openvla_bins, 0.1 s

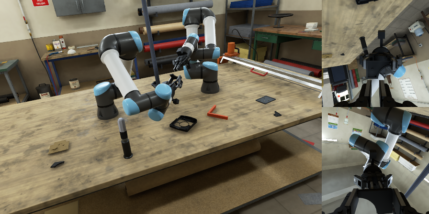R 80 -156 1182, 38 -69 61, -77 13 63, 53. L 98 -233 1221, -41 77 -49, 73 -5 -68, 12. Camera 684, -9 -89 -45

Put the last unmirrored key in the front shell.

128 128 128 128 128 128 146 127 129 128 128 128 128 36
